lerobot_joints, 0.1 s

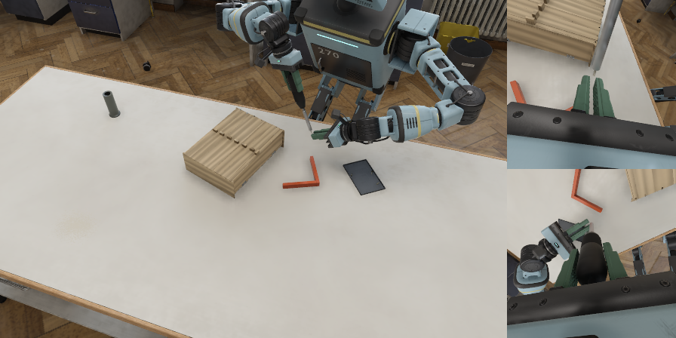R joints 134 21 -77 89 111 -84 88, 508 11 307, 0 42 -91, -28 -87 -40, 36. L joints 117 53 -96 105 134 -44 118, 508 108 138, 0 -83 -56, -100 0 1, 8. Torso joints 348. Base. Camera 1453 501 1107, -54 -38 -75, -56 83 -2
{"right_j1.pos": 134.5, "right_j2.pos": 20.7, "right_j3.pos": -77.4, "right_j4.pos": 88.5, "right_j5.pos": 110.5, "right_j6.pos": -83.9, "right_j7.pos": 88.2, "right_grip.pos": 33, "left_j1.pos": 117.4, "left_j2.pos": 53.2, "left_j3.pos": -96.0, "left_j4.pos": 104.6, "left_j5.pos": 133.7, "left_j6.pos": -43.6, "left_j7.pos": 117.6, "left_grip.pos": 7, "t1.pos": 347.6, "forward.pos": 0.0, "left.pos": 0.0, "turn_left.pos": 0.0}

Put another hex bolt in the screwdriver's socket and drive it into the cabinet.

{"right_j1.pos": 135.9, "right_j2.pos": 22.4, "right_j3.pos": -76.9, "right_j4.pos": 88.8, "right_j5.pos": 111.2, "right_j6.pos": -87.6, "right_j7.pos": 86.1, "right_grip.pos": 0, "left_j1.pos": 119.9, "left_j2.pos": 53.3, "left_j3.pos": -96.2, "left_j4.pos": 105.1, "left_j5.pos": 130.6, "left_j6.pos": -45.2, "left_j7.pos": 117.6, "left_grip.pos": 8, "t1.pos": 347.7, "forward.pos": -0.1, "left.pos": 0.1, "turn_left.pos": 0.0}
